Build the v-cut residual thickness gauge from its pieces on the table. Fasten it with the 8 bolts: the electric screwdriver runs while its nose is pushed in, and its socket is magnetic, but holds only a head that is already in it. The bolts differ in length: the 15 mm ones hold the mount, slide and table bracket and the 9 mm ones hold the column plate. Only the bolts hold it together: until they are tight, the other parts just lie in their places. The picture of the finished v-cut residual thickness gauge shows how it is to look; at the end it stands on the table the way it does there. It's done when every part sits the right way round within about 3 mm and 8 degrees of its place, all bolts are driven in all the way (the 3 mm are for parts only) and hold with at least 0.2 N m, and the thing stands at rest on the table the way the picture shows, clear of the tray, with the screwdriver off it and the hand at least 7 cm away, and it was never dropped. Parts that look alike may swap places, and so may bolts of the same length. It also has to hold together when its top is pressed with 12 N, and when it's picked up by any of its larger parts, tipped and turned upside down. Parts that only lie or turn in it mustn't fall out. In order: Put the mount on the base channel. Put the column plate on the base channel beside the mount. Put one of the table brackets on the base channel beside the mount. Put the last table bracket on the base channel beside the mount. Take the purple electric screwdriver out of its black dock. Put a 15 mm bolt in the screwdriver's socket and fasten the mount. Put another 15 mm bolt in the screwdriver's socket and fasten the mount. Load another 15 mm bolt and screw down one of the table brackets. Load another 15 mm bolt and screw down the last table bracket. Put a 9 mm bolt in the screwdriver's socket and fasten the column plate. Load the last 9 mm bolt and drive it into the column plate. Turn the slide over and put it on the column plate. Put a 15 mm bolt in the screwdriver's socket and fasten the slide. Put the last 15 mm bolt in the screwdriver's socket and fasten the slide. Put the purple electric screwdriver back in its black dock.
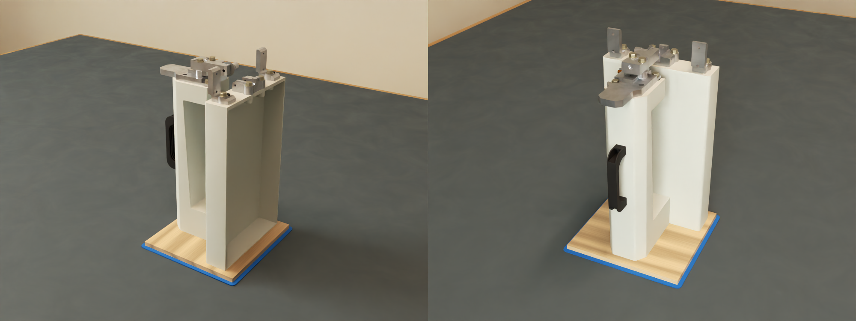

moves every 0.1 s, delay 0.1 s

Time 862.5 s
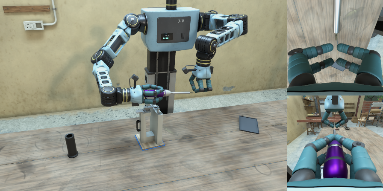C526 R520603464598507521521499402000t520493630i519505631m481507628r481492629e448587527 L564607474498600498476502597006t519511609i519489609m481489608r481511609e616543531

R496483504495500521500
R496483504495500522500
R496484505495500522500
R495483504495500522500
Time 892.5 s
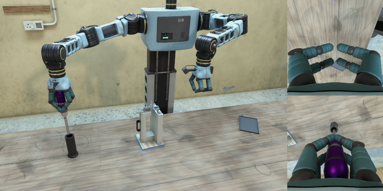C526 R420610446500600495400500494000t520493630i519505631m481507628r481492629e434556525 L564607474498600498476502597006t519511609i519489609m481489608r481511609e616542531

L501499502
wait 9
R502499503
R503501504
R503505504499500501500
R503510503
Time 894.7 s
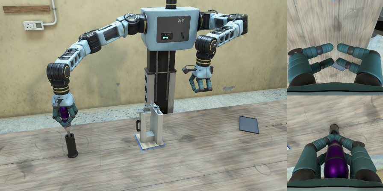C526 R420631446499600494400499494000t520493630i519505631m481507628r481492629e437564524 L564607474498600498476502597006t519511609i519489609m481489608r481511609e616542531

R502518503
R501510503
R501506503
R501504503
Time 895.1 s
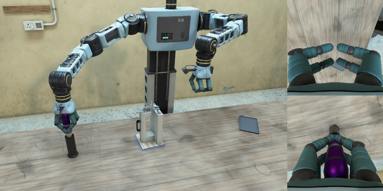C526 R420637447499600494400499494000t520493630i519505631m481507628r481492629e438566523 L564607474498600498476502597006t519511609i519489609m481489608r481511609e616542531

R502504503
R501503503
R501503503
hold
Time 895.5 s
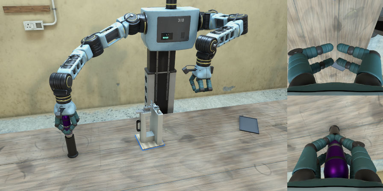C526 R420638446499600494400499494000t520493629i519505631m481507628r481492629e438567523 L564607474498600498476502597006t519511609i519489609m481489608r481511609e616542531

hold
hold
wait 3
Rt498513494i500478487m500485492r500517491
R501504503t498521488i500468476m500474483r500528482
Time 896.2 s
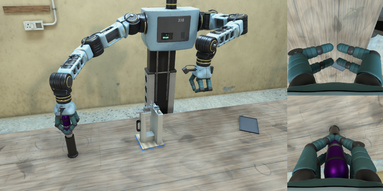C526 R420638446499600493400499494000t520493629i519505631m481507628r481493629e439567523 L564607474498600498476502597006t519511609i519489609m481489608r481511609e616542531

R501506503t498522486i500466473m500472480r500530479
R501507503i500465473
R500508503t499520488i500467475m500474482r500528481
Rt499509495i500481487m500486492r500516491
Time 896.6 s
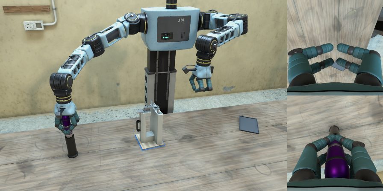C526 R420638446499600493400499494000t520495629i519505631m481506628r481494628e439567523 L564607474498600498476502597006t519511609i519489609m481489608r481511609e616542531

Rt499493501i500503498m500504501r500497500
Rt499486502i500514500m500514503r500487502
Rt499484502i500516501m500515503r500485503
Rt499486502i500518502m500516504r500484504
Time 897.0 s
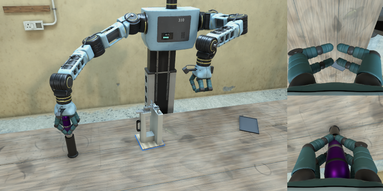C526 R420639446499600493400499494007t520486630i519510629m481511629r481489629e440567522 L564607474498600498476502597006t519511609i519489609m481489608r481511609e615543531

Rt499494501i500513501m500509502
R501502503t499500501i500503501m500502501r500498501
R501501502t499492500i500509500m500509500r500491500
R501503502
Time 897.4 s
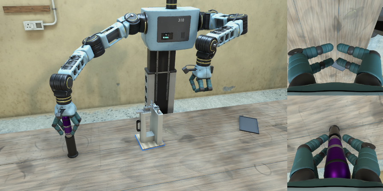C526 R420639447499600494400499494032t519477632i519524631m481523631r481476632e439567522 L564607474498600498476502597006t519511609i519489609m481489608r481511609e616543531

R501506502
R501507503i500503500
hold
R500507502
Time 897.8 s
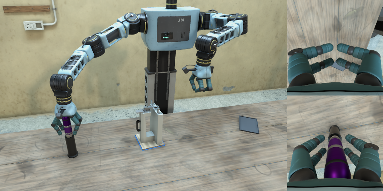C526 R421639447499600494400499494045t518469631i519531631m481531631r481469631e440567522 L564607474498600498476502597006t519511609i519489609m481489608r481511609e616542531

Rt500491500i500509500m500509500r500491500
R499508501t500490500i500510500m500510500r500490500
R500509502
hold
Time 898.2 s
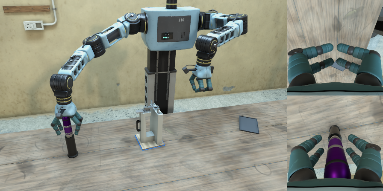C526 R421640447499600494400499494061t518461631i519538631m481538631r481462632e440567522 L565607474498600498476502597006t519511609i519489609m481489608r481511609e615543531

hold
R499508501
Rt500490500i500509500m500510500r500490500
R499509501t500489500i500510500m500511500
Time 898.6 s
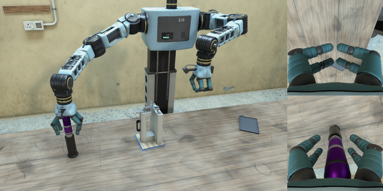C526 R421640447499600493400499494066t518459631i519541631m481541631r481459631e440567522 L565607475498600498476502597006t519511609i519489609m481489608r481511609e615543531

Ri500509500
Rt500497500
hold
Rr500499500
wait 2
R499509502
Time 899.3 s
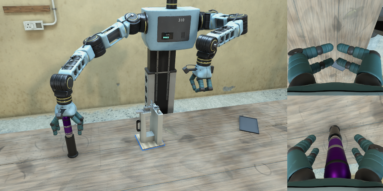C526 R421640447499600493400499494085t518449631i519551631m481551631r481450632e440568522 L565607475498600498476502597006t519511609i519489609m481489608r481511609e615543531

hold
Re509524502
hold
R499508503
R498507503501501501500
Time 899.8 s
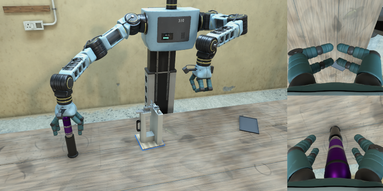C526 R421640447499600493400499494086t518449631i519551631m481551631r481450632e442573523 L565607474498600498476502597006t519511609i519489609m481489608r481511609e615543531

R500504502
R500501501
R500496502
R500488502
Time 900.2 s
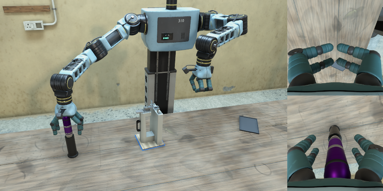C526 R421639447499600494400498494086t518449631i519551631m481551631r481450632e441573523 L564607474498600498476502597006t519511609i519489609m481489608r481511609e615543531

R501475502
R502463503
R501455503
R501452502
